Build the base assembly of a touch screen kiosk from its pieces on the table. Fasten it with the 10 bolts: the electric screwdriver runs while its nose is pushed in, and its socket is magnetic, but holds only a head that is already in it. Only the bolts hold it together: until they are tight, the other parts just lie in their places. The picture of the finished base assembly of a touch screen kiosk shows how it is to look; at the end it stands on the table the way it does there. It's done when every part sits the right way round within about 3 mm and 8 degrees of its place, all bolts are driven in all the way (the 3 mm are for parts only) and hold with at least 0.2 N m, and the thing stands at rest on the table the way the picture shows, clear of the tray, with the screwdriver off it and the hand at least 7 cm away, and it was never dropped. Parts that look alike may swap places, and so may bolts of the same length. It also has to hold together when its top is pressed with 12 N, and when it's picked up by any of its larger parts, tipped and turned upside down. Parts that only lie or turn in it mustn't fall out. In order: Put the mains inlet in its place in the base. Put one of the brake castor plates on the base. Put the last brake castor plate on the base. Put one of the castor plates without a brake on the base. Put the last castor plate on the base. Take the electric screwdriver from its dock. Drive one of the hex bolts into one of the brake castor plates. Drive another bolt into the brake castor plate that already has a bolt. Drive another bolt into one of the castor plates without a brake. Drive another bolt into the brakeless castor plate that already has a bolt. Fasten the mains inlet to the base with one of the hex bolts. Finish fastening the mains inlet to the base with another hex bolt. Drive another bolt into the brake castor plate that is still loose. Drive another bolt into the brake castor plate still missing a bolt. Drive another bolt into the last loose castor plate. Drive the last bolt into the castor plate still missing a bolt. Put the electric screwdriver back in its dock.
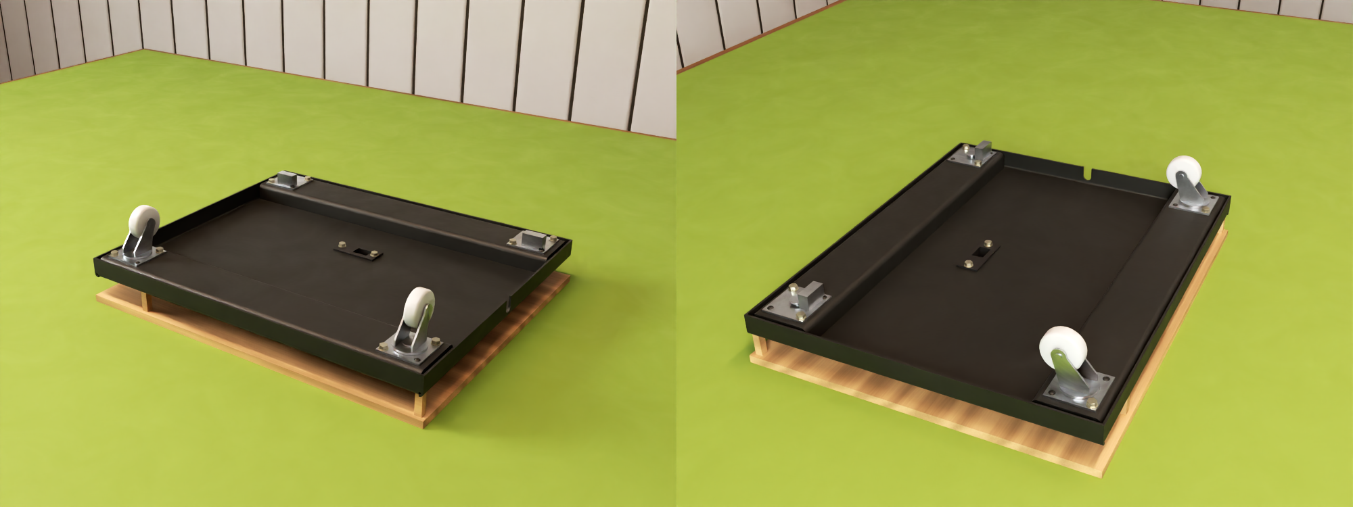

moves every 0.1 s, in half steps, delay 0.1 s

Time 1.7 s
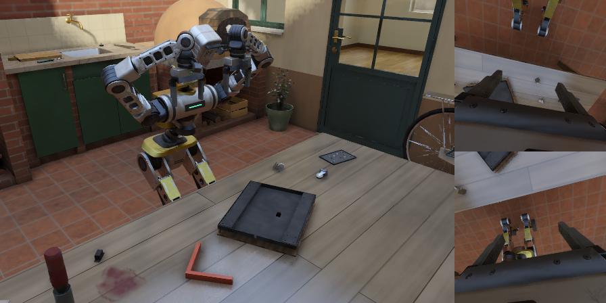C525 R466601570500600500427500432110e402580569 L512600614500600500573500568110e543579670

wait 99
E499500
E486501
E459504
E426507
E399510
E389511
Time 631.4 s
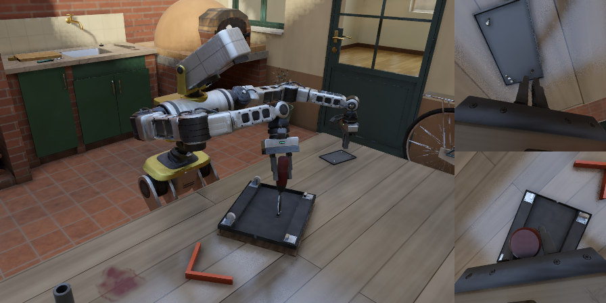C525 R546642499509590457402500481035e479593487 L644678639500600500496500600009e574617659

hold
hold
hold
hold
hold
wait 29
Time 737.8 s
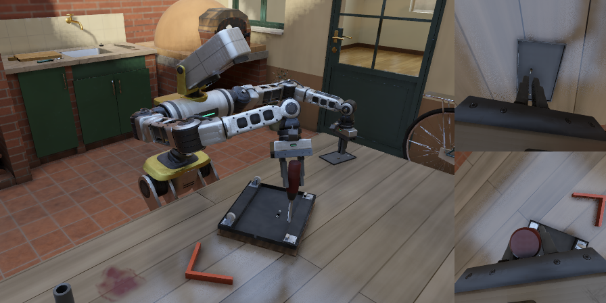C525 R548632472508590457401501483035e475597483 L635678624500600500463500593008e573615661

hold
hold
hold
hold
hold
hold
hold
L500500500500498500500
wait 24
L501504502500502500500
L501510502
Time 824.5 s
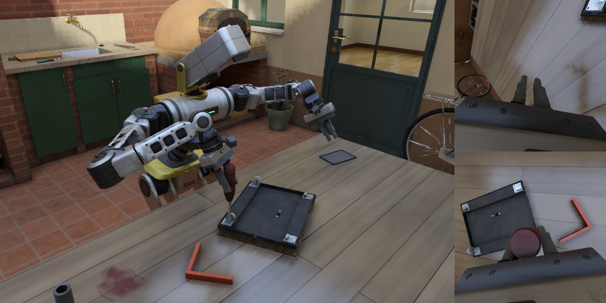C525 R505639481541590485454506412035e419617468 L605637569550582474424557532015e579614652

R503504505
R502506506
R500504504
R501504502
R501504502
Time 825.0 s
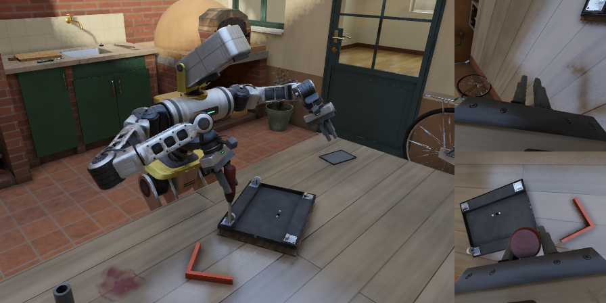C525 R505640482541590485454506412035e419617468 L605637569550582474424557532015e579614652

R500504500
R500504500
R498504501
hold
hold
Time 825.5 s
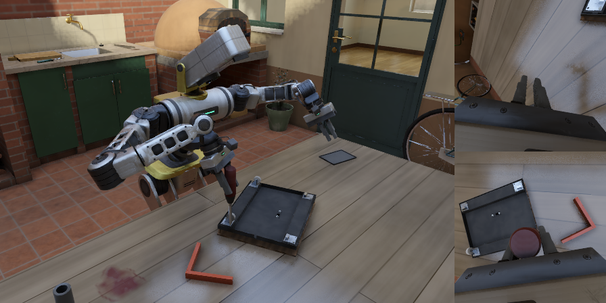C525 R505641482541590484454506412035e419618468 L604637569550582474424557532015e579614652

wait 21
R500502500
R500500500
R498500501
hold
R496500500
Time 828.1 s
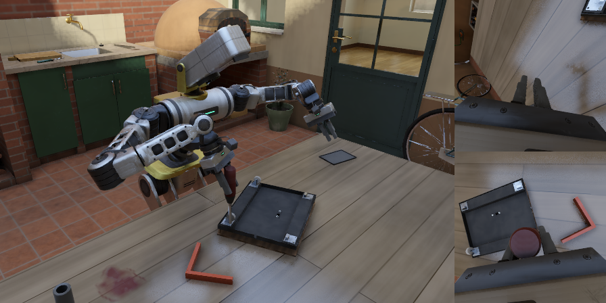C525 R505641482541590484454506412035e419618468 L605637569550582474424557532015e579614652

hold
R497498499
R498498497
R500498496
R501498497499500503500
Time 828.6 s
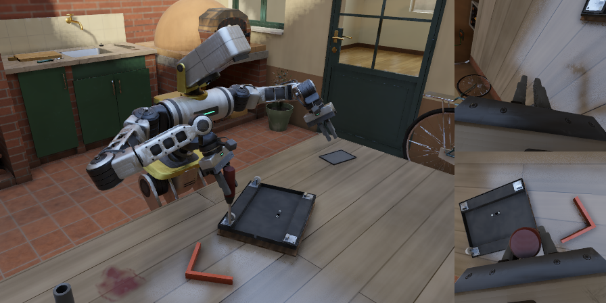C525 R505641482542590485454506412035e418618468 L605637569550582474424557532015e579614652

R504498500
R504498502
R502498503
R500498504
R500500504
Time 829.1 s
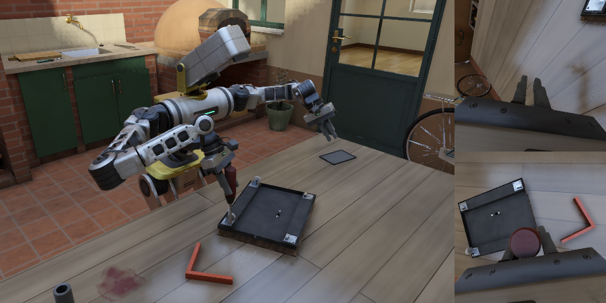C525 R505641482540590485454506412035e420618468 L605637569550582474424557532015e579614652

R498500504
R495498503
R494498502
R497500499
R501502497
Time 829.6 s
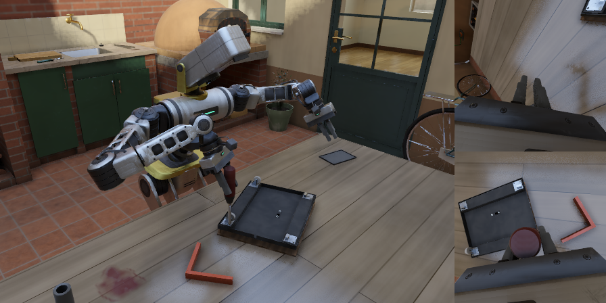C525 R505641482541590484454505412035e419618468 L605637569550582474424557532015e579614652

hold
hold
hold
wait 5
R498500501498500501500
R500502504497500502500
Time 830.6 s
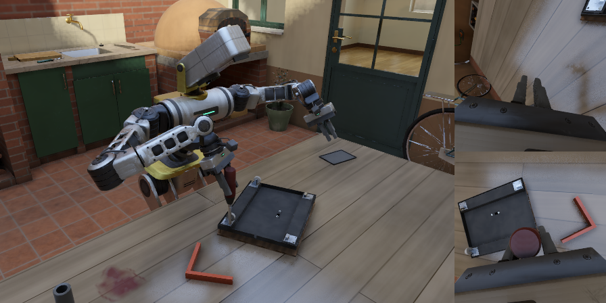C525 R505642482541590484454506412035e419618468 L605637569550582474424557532015e579614652

R502506503
R501508502
R500512500
R500514500
R500514500
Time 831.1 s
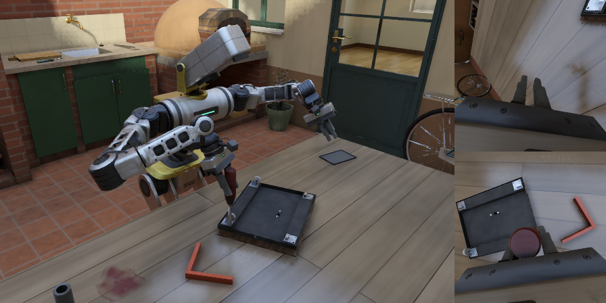C525 R505643483540590483454504411035e420618468 L604637569550582474424557532015e579614652

hold
R500510500499500503500
hold
R500512500
hold
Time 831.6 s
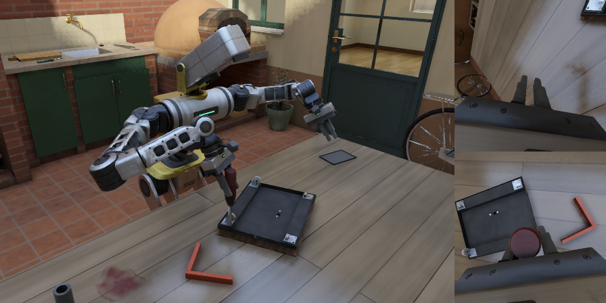C525 R506643483540590483454504411035e420618468 L605637569550582474424557532015e579614652

hold
hold
hold
hold
hold
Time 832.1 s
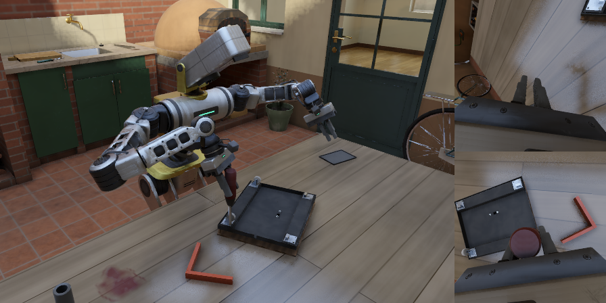C525 R506644483540590483454504411035e420619468 L604637569550582474424557532015e579614652

R498512501
hold
hold
R499512498501500502500
hold
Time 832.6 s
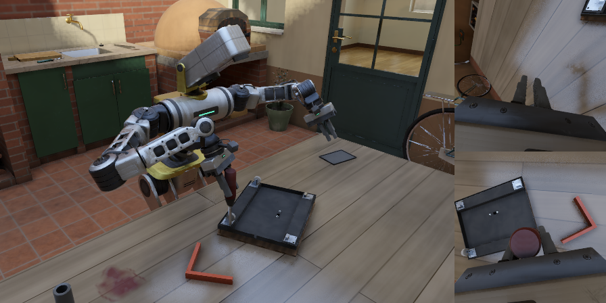C525 R505644483540590482454503411035e420619468 L604637569550582474424557532015e579614652

hold
R500512500
hold
R498512501
hold
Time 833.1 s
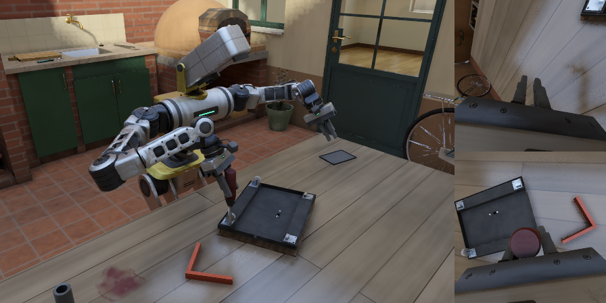C525 R505644483540590483454504411035e420619468 L604637569550582474424557532015e579614652

hold
R500512500
hold
hold
hold
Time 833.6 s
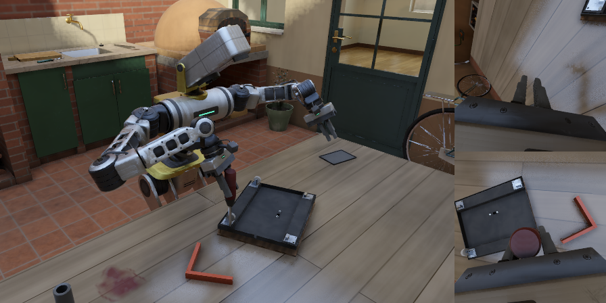C525 R505644483540590482454504411035e420619468 L604637569550582474424557532015e579614652

hold
hold
hold
hold
hold
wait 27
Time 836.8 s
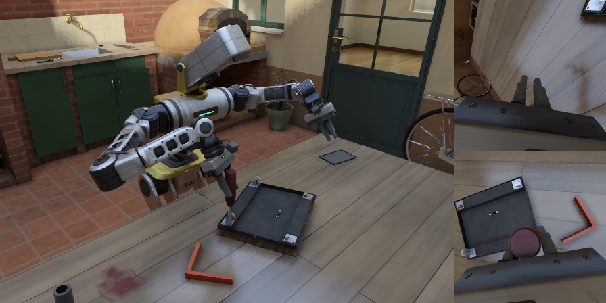C525 R505644483540590482454504411035e420619468 L604637569550582474424557532015e579614652

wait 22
R498506501
R498500501
R498488501
R499476498
R496448493501502502500
R492422484501504502500
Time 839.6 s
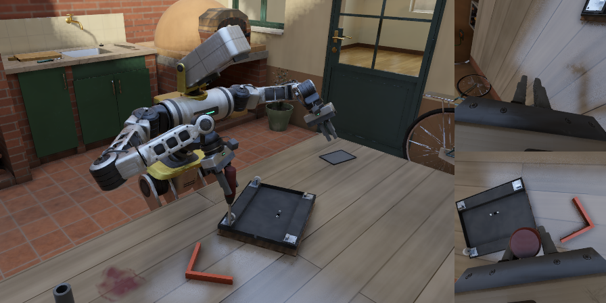C525 R505640483539590483454503412035e421618468 L605637569550582474424557532015e579614652

R477438453504516502500
R459470422508532505500
R448490405509540506500
R447494406510540508500
R443494411507542507500
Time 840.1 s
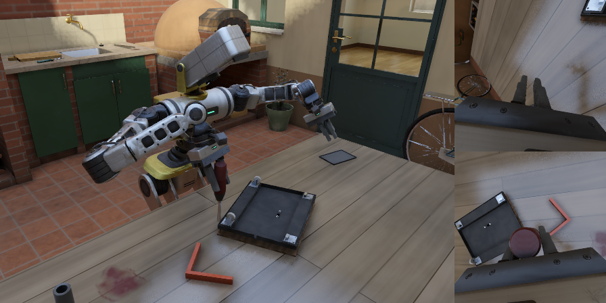C525 R496630465531593480434506425035e417612468 L604637569550582474424557532015e579614652

R439496413504544507500
R434498416504544507500
R432498416504544507500
R428496420502544506500
R424494425500544507500
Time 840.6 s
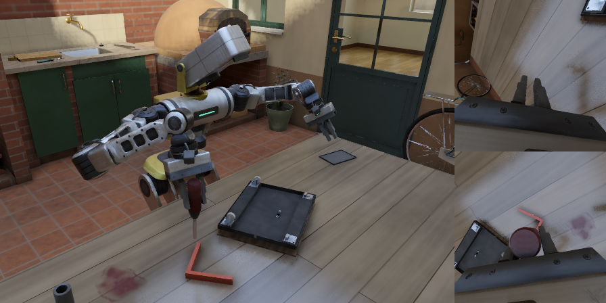C525 R479629442516596476409504458035e409611470 L605637569550582474424557532015e579614652

R420492430499546506500
R418492436499546506500
R412492440496544505500
R407490443496542505500
R402490447496544505500
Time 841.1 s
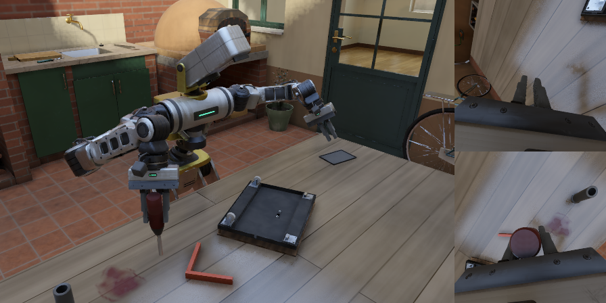C525 R456628424499596471400499499035e403610472 L605637569550582474424557532015e579614652

R401492449493544504500
R402492454491542504500
R399490458491540504500
R396488464491540504500
R395490470491540504500
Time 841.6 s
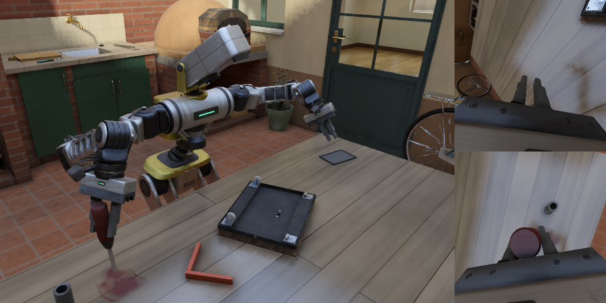C525 R429626411484594468408497538035e396609476 L605637569550582474424557532015e579614652

R397494473488538503500
R403498474488534503500
R425508484492526503500
R457520492494516502500
R482532497
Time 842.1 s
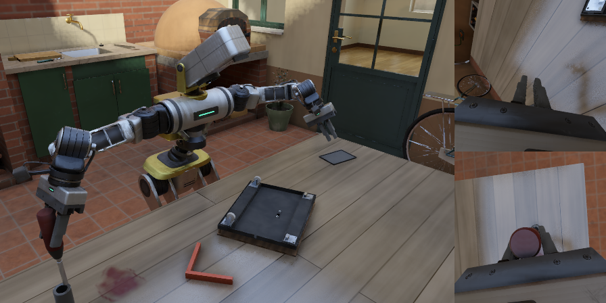C525 R404627404472590467423500564035e390609479 L604637569550582474424557532015e579614652

R494538502
R501544502
R503550501
R503556501
R501554502
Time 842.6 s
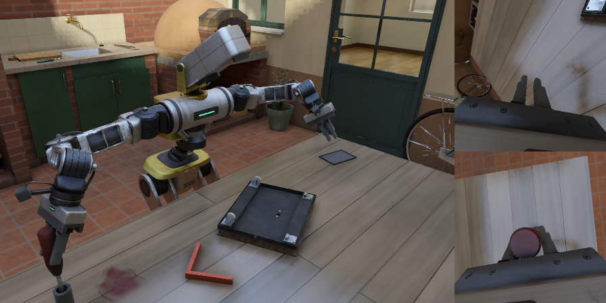C525 R403639404471590466424500565035e385610483 L605637569550582474424557532015e579614652

R502544503
R502532503
R501518502
hold
hold
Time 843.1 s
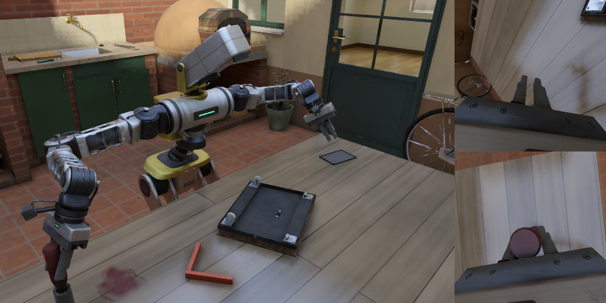C525 R403649404472590467424500565035e383611485 L604637569550582474424557532015e579614652

hold
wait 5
R500502500
R500504500
R498506501
R498506501
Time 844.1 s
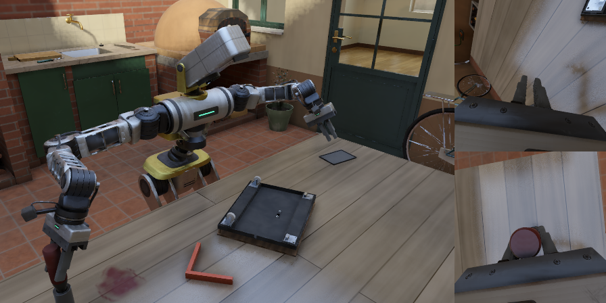C525 R403650404472590466424501565035e383611485 L604637569550582474424557532015e579614652

R500506500
R500506500
R500506500
R500504500
R500504500
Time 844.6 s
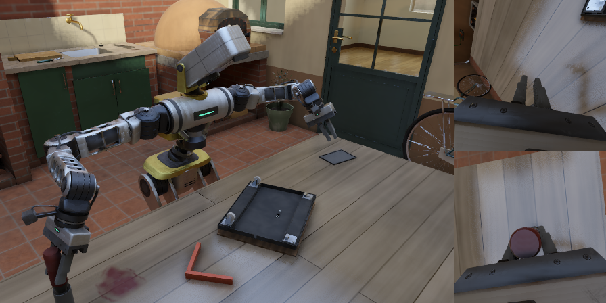C525 R403652404472590467424500565035e383611485 L604637569550582474424557532015e579614652

R500506500
R498506501
R498506501
R500506500502500499500
hold
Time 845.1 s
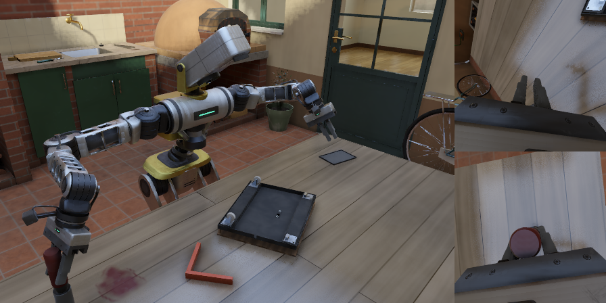C525 R403652404472590466424501565035e383611485 L605637569550582474424557532015e579614652

hold
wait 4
R500508500500500500529
hold
hold
hold
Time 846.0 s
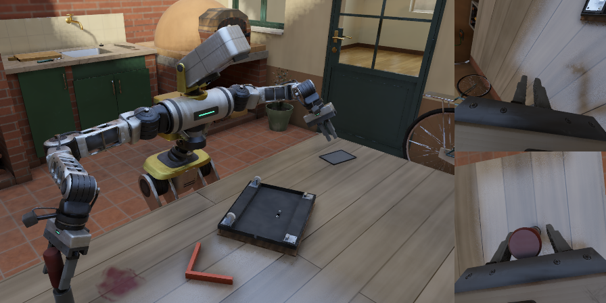C525 R403653404472590467424501565064e383611485 L605637569550582474424557532015e579614652

hold
R499488503
R502472506
R506450510
R511434514
R514426515
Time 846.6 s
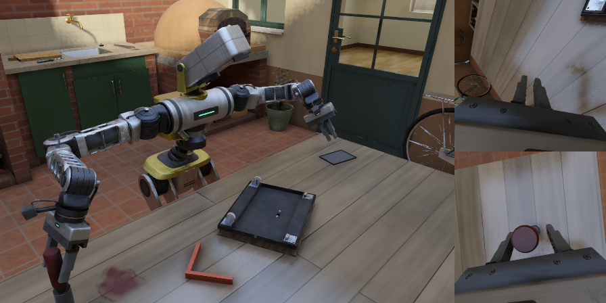C525 R403649405472590467424501565064e382611485 L605637569550582474424557532015e579614652

R516426514
R515438512
R508452509
R503474505
hold
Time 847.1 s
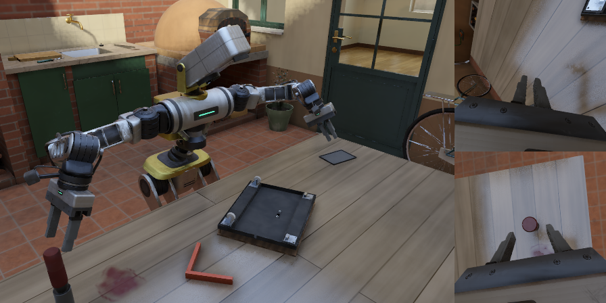C525 R407630409472590466424501565064e386610482 L605637569550582474424557532015e579614652

R500500500
hold
hold
hold
hold
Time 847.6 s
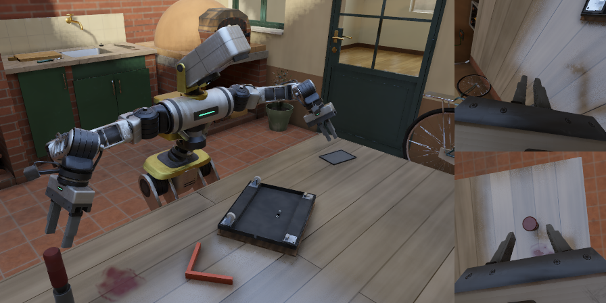C525 R407628409472590466424501565064e386610482 L605637569550582474424557532015e579614652

hold
hold
hold
hold
hold
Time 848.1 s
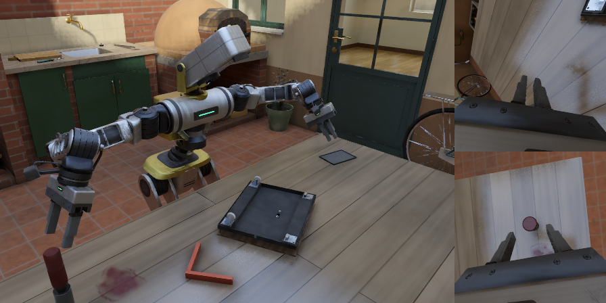C525 R407628409472590466424501565064e386610482 L605637569550582474424557532015e579614652

done
